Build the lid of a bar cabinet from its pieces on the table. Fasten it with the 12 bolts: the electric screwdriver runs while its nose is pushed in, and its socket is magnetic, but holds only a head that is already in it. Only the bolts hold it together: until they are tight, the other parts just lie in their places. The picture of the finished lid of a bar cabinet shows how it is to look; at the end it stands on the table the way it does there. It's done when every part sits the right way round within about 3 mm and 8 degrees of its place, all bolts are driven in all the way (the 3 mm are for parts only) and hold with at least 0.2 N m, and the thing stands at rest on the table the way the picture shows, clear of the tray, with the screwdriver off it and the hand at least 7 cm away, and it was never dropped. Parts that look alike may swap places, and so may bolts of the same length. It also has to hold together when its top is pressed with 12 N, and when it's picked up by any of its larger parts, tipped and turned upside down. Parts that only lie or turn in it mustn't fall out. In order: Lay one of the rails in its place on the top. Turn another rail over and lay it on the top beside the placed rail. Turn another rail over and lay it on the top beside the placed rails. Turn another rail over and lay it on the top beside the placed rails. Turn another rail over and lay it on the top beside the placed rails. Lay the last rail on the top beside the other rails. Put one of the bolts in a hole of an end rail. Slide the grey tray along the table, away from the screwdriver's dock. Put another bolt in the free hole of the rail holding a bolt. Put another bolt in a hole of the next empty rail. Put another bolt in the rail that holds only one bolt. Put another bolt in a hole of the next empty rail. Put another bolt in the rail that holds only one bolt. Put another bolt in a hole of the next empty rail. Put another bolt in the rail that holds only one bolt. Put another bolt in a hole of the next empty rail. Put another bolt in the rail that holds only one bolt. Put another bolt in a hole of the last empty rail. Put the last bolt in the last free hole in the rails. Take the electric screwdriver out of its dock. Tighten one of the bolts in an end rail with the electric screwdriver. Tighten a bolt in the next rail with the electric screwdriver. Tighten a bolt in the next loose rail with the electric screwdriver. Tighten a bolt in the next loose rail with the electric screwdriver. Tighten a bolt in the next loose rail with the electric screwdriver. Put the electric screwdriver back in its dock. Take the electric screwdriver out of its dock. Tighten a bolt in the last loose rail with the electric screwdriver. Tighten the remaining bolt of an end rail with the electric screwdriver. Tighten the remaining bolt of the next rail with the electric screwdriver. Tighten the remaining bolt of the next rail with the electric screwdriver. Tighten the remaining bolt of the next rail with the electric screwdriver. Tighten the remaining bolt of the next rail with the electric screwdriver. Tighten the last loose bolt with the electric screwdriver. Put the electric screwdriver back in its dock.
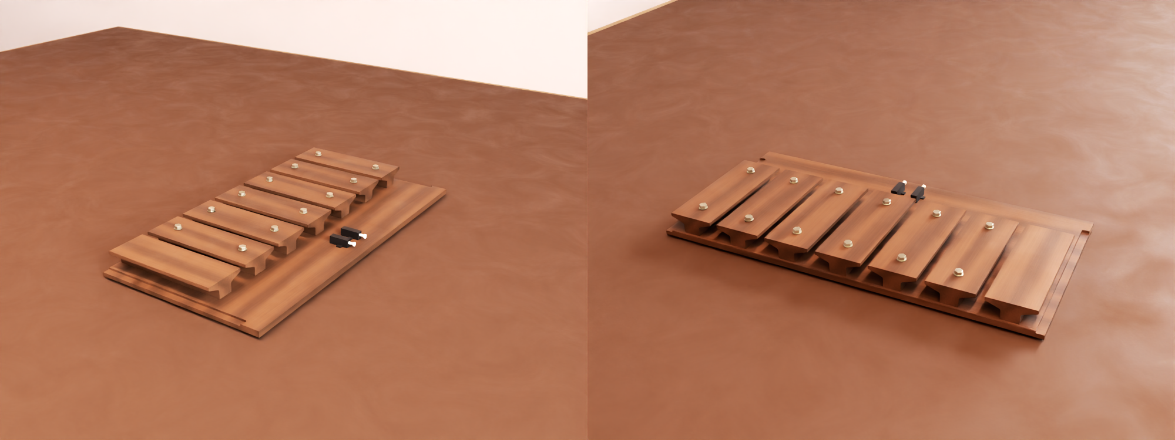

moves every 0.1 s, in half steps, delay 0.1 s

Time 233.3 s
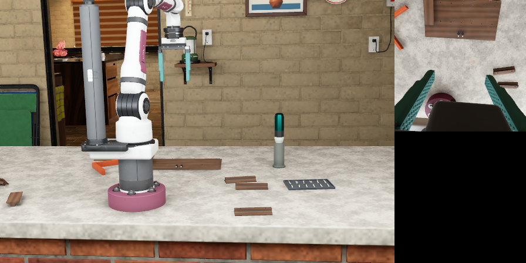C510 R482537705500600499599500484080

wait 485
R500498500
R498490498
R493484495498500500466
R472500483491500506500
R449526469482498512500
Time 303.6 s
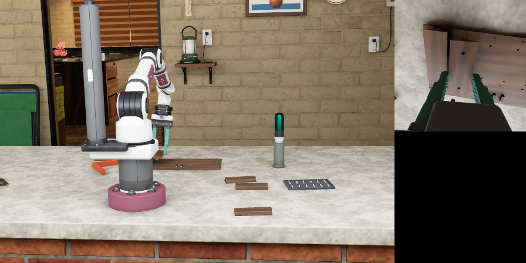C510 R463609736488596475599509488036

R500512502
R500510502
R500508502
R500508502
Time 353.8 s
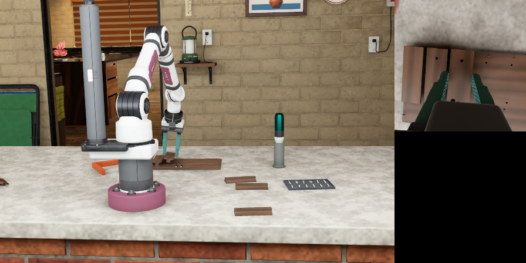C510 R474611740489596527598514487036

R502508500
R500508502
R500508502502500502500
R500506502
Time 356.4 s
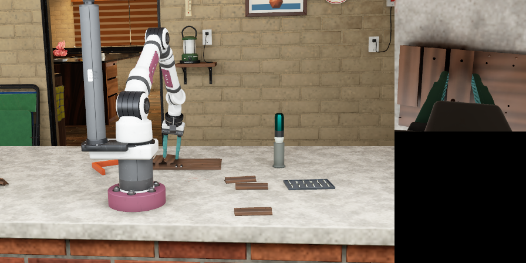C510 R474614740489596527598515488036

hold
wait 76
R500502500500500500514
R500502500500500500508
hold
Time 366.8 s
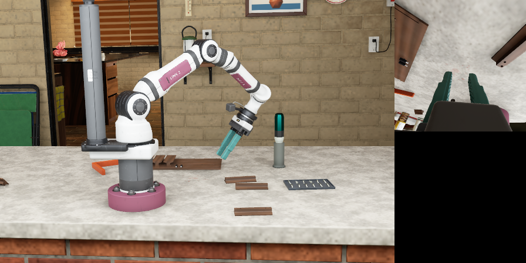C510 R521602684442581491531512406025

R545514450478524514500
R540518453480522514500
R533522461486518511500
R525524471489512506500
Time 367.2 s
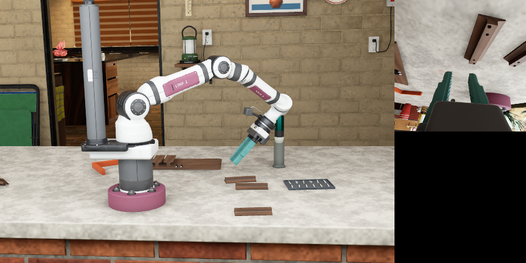C510 R530605673431572491513500401025

R515524483493506504500
R507522493
R502514498
hold
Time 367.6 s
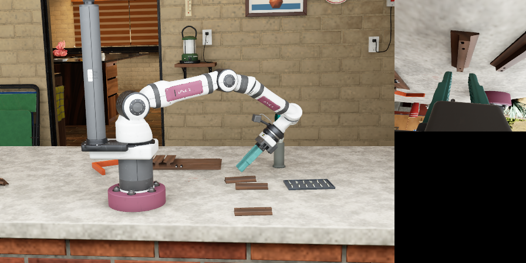C510 R532609670429570491509496400025

hold
hold
hold
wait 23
R502504500
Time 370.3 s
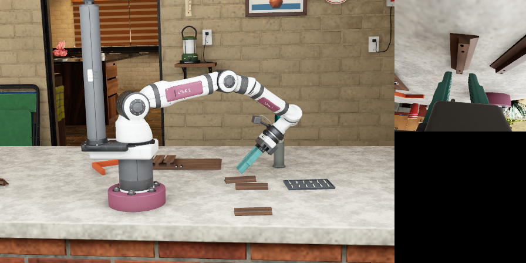C510 R532610670429570491509497400025

R502510500
R500516500
R500518500
R500516502
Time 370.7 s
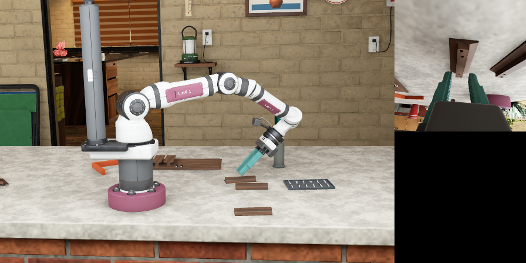C510 R532612670429570491509496400025

R500512502
R498510500
R498508500
hold
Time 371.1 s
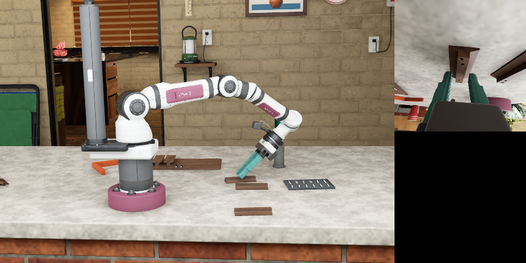C510 R532615670429570491509496400025

R500502502
hold
hold
R502500500500500500483
hold
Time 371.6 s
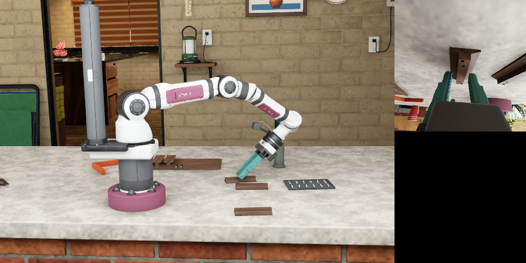C510 R532615670429570491509497400025

R500500500
hold
hold
hold
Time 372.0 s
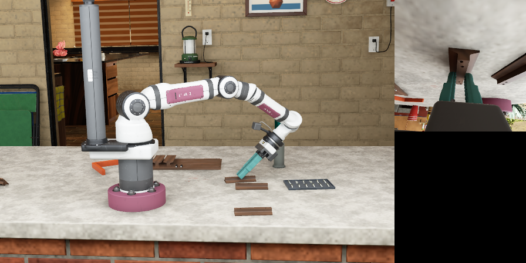C510 R532615670429570491509496400013

R500500500500500500496
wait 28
R500494500
R500484500
R498474500500502498500
R497468505496504493500
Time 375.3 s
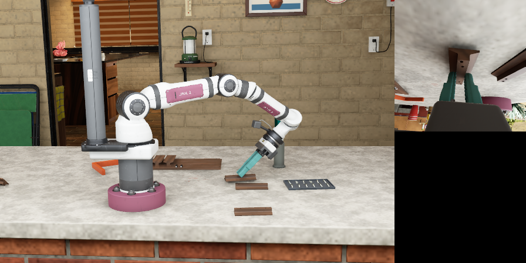C510 R532612670430571492508496400013

R500468508493506485500
R501474514489510478500
R500480518486514472500
R498486519486514470500
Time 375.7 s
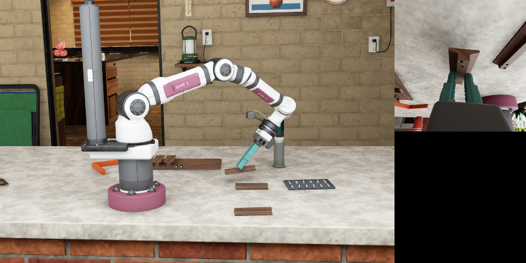C510 R532606673441580490500488401013

R498488519488514470500
R498490521488514468500
R498492521488514468500
R498494519488514470500
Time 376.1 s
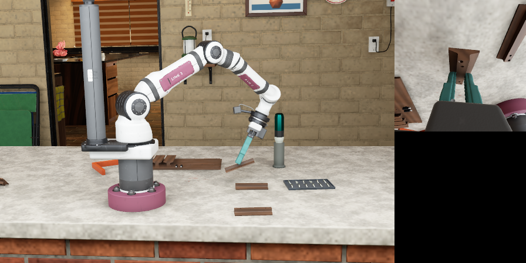C510 R531604677460591487486480403013

R500494518488514470500
R500494518488514468500
R500494518488514468500
R500494518488514470500
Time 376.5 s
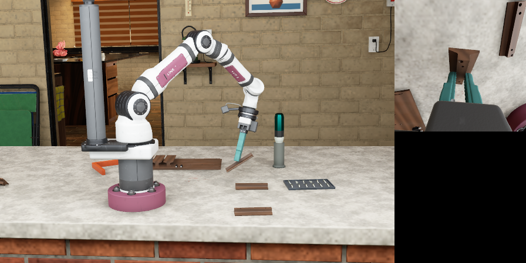C510 R531603681480596481472476407013

R500494518490514469500
R500496520490514469500
R498498521490514469500
R498498519490514469500
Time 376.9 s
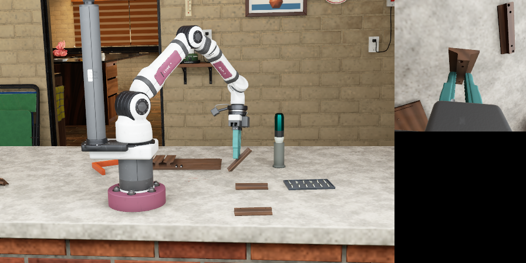C510 R531603685499597474457476413013

R497498517491514467500
R497498517490514467500
R498498519490514469500
R498500521490514469500
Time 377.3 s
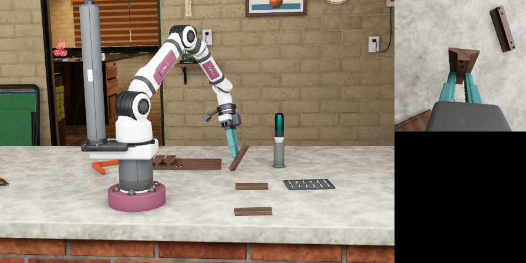C510 R530602689519592466444482419013

R500502518491514467500
R500504518491514465500
R500504520493512467500
R500504518492512469500
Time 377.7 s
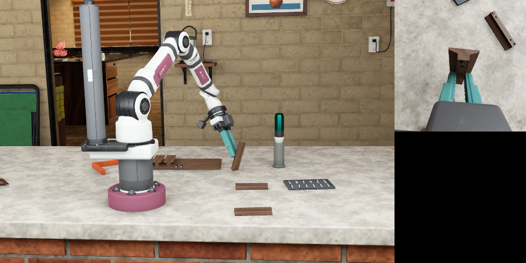C510 R530603694536583457433492427013

R501504516492512471500
R500506512495510474500
R498508509496508480500
R499508506498504488500
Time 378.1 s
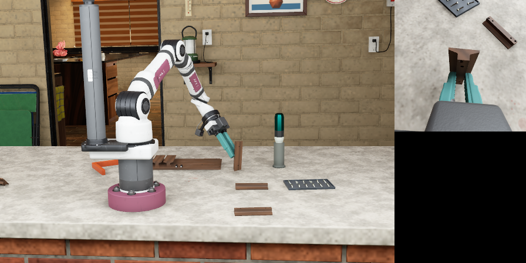C510 R530605697547573450426501432013

R501508506499502494500
R500510502
R498512498
R498512498
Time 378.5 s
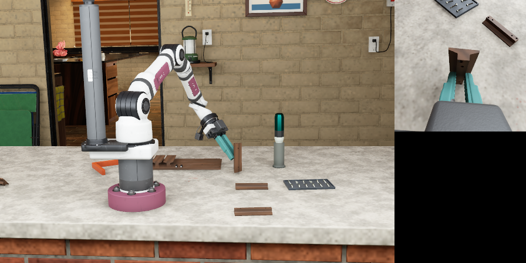C510 R530607697549571449426503433013

R498508500
R500504500
hold
hold
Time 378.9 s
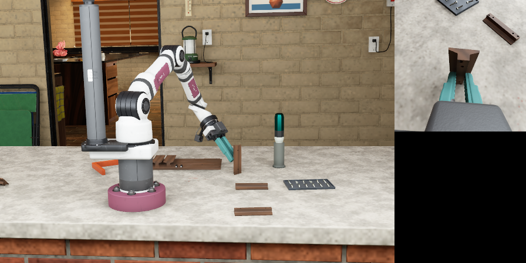C510 R530608697549571449426503433013

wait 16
R500500500500500500539
hold
hold
hold
hold
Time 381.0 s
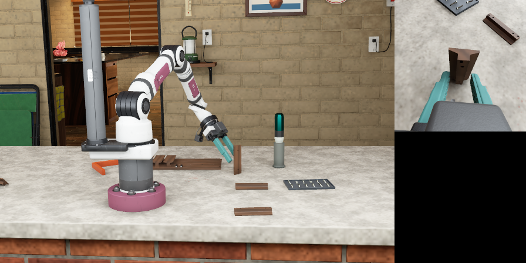C510 R530608697549571449426503433047

hold
hold
R500500500502500502500
R500500498503500504500
R500500498503500506500
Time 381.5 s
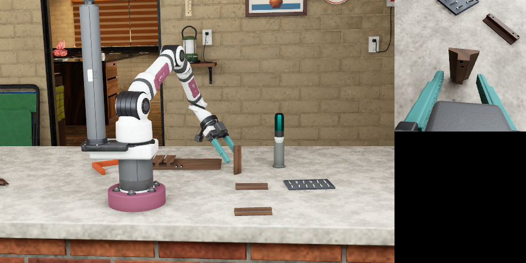C510 R530608697548572450426503433052

R500500500505500507500
R502498500512500510500
R504498499518500517500
R504496497523500524500
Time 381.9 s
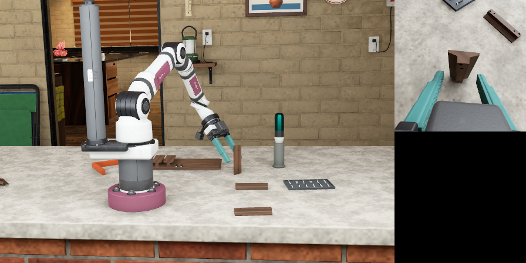C510 R530608697543578455426502433052

R502496498526502528500
R504496497528502527500
R504496497528500527500
R504496497528500527500
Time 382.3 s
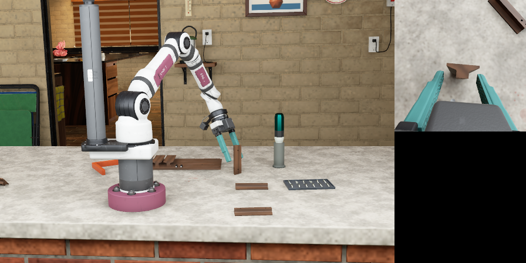C510 R530607696527592471425501434052

R504498497528500527500
R504498497526500528500
R503498495525500526500
R503500495527500525500
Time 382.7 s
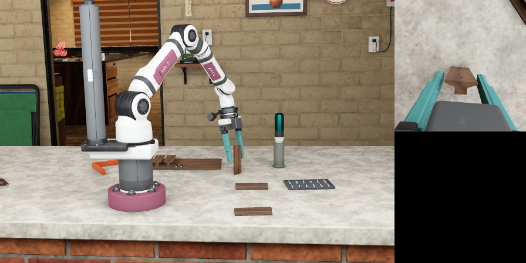C510 R531606696508599490425499434052

R502500498527500525500
R502500498526500528500
R502500498526500528500
R502500498525500526500
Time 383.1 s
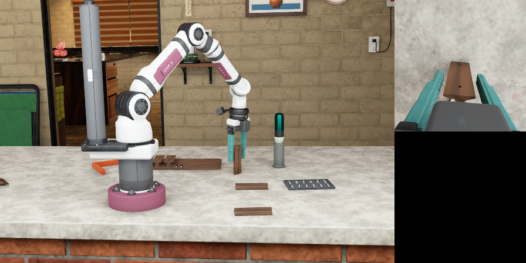C510 R531606695489599510425498434052

R504500497527500525500
R504502497528500527500
R504502497528500527500
R502500498528500527500
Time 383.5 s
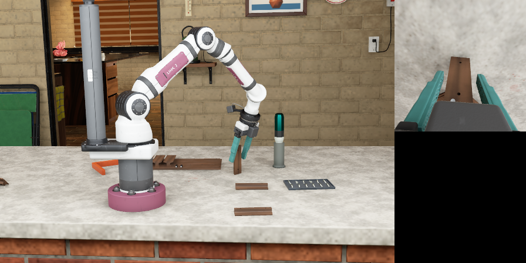C510 R532606694471591529425497434052

R504500497528500527500
R504502499527500525500
R504504499527500525500
R504504497528500527500
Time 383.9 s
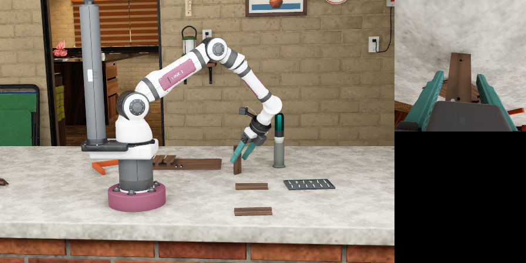C510 R532606694455576546426497433052

R502504498528500527500
R502504500528500527500
R502506498527500525500
R501504496527500525500
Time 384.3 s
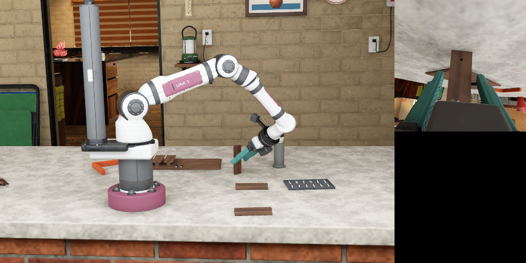C510 R533607694442555560427496432052

R501504496525500524500
R502504498521500522500
R502504500518500517500
R502502498512500510500
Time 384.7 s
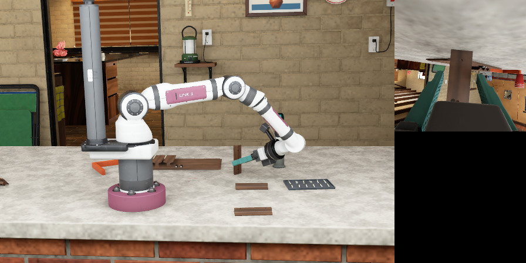C510 R534608693434534567428496431052

R500500498505500505500
R500500500503502504500
hold
R500502500502500502500
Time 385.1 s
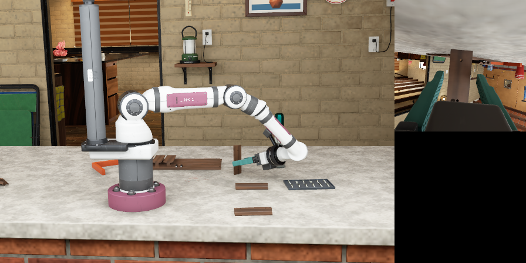C510 R534608693433528569427496431052

hold
R500500500503500504500
hold
hold
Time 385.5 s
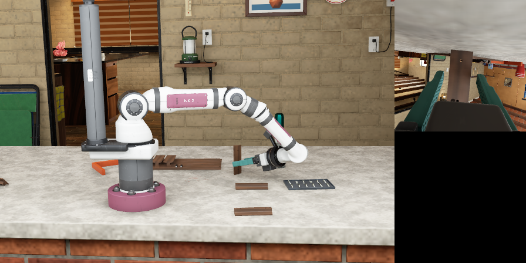C510 R534608693433526569428496431052

hold
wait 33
R498500502
R495500507
R495500507
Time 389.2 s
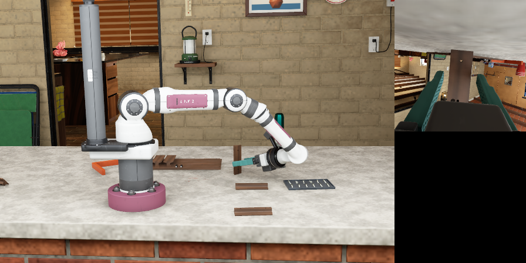C510 R533608693433525569427496431052

R495500505
R496500503
hold
R498498500
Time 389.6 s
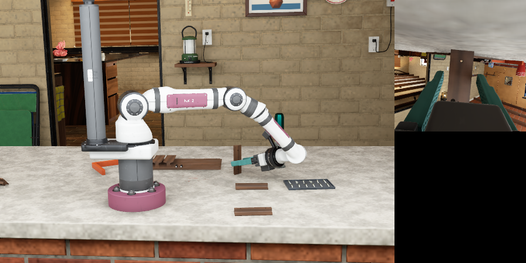C510 R533608694433526569427496431052

hold
R500500502
R500500502500500500481
hold
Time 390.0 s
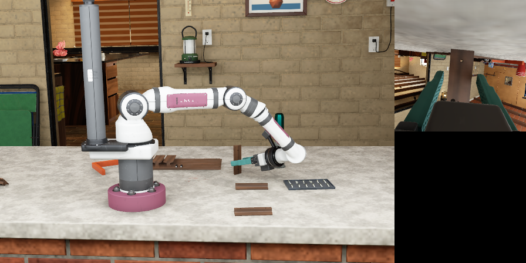C510 R532608694433526569427496431052

hold
hold
hold
hold
R500500500500500500495
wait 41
R500492500
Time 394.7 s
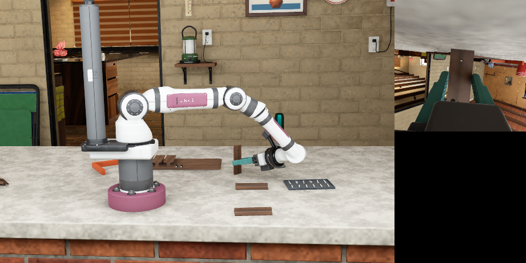C510 R532608694433526569427496431036

R500480502
R495472505494502499500
R484470511486504501500
R473474520476506501500
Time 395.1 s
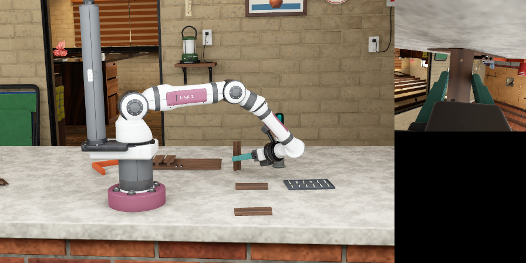C510 R531603696434529570426493433036

R465482527467506500500
R461486530463508497500
R459488530463508497500
R459490530463508497500
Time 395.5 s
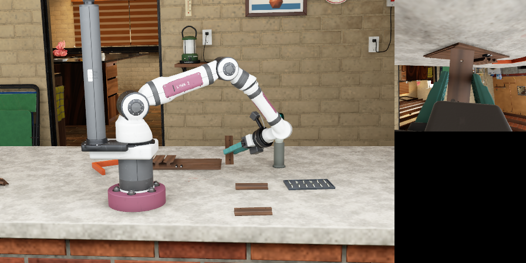C510 R523599702439547564422478442036

R457492531462508495500
R457492531462510495500
R459492530464510493500
R461496532464510493500
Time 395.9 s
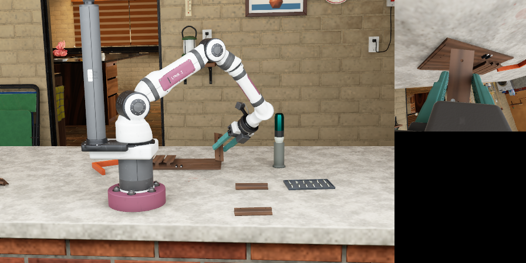C510 R514598709445565552417466455036

R461500530464508493500
R463502528466508492500
R464502525468508492500
R464502523470510492500
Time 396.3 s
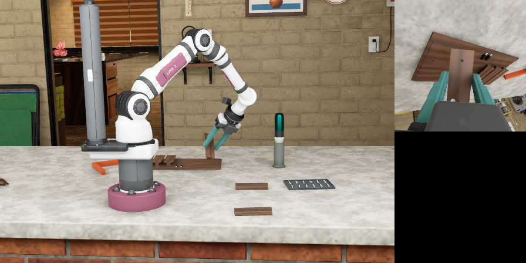C510 R506598715452579537413461469036

R466504523472510491500
R464506525471508489500
R465504527469508490500
R463502528469508490500
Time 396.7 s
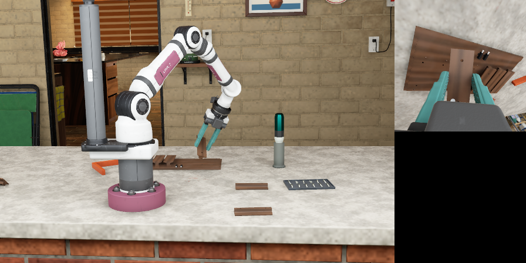C510 R499599721460589520409463484036

R463504528469510488500
R461506528469510486500
R459506529469510486500
R459508530468510484500
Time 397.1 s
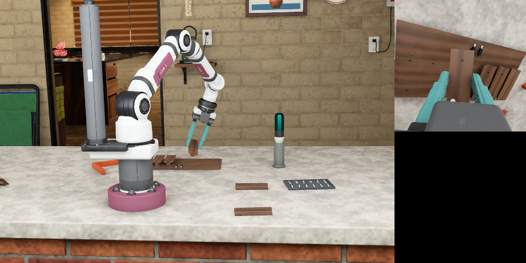C510 R491601727470595501405470498036

R459512530468510484500
R463516530472508483500
R469518529475508485500
R476524521482506489500
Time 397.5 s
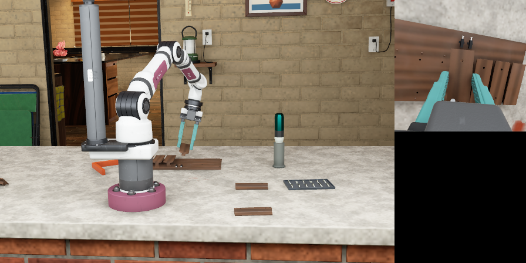C510 R483604734481596481402482510036

R484532513491504494500
R493530507495502497500
R499524504
R500516502
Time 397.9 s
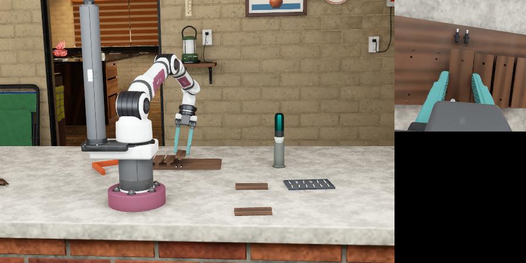C510 R481610736483596475402486512036

hold
R500502500
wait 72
R500502500
R502506500
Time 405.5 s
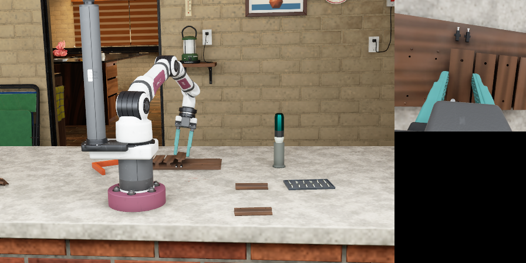C510 R481611736483596476402486512036

R502508500
R500508500
R498506500
R500506500
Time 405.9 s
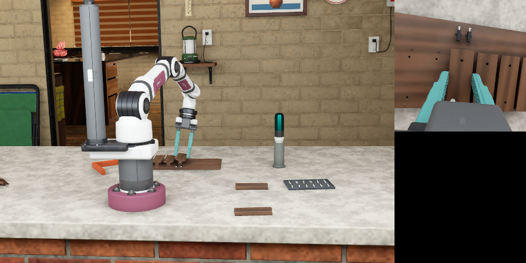C510 R481612736483596476402486512036

R500506502
R500504502
R500504502
hold
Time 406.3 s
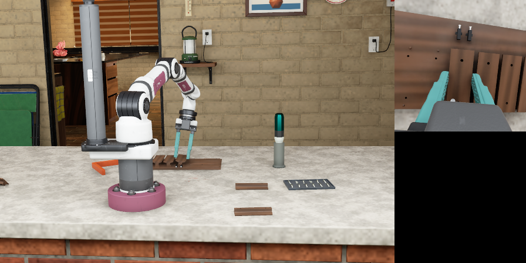C510 R481613736483596476402486512036

R500502500
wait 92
R500502500500500500515
R500502500500500500508
hold
